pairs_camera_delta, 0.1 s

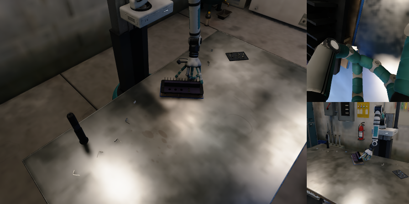R 259 -153 1369, -2 94 34, 71 -23 67, 0, tips 0 -6 131, 105 -34 136, 5 5 132, -5 6 133, -99 -32 140. Base. Camera 973, -1 -65 -76

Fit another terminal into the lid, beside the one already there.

position x=-1 y=-5 z=-3 rotation rx=-0.1 ry=+0.1 rz=-0.1 thumb thumb_x=+0 thumb_y=+5 thumb_z=-3 index index_x=-6 index_y=+2 index_z=+4 middle middle_x=-3 middle_y=-3 middle_z=-3 ring ring_x=+4 ring_y=-5 ring_z=-5 little little_x=+4 little_y=+1 little_z=+2
